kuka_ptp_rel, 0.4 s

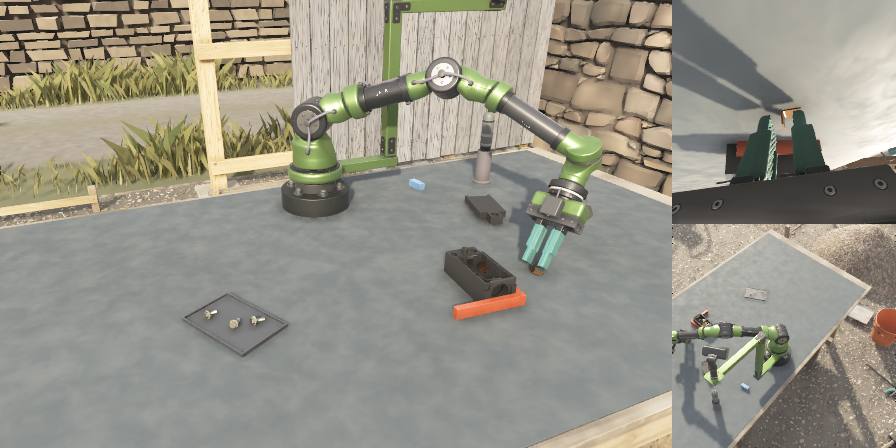R joints -54 67 -25 54 -38 89 88, 471 272 24, 22 -55 -81, 93 36 0, 20. Camera 1104 -386 493, -84 33 -43, 37 93 -1

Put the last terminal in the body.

PTP_REL {A1 13.36, A2 -10.80, A3 11.51, A4 11.00, A5 15.83, A6 -14.65, A7 -7.38}
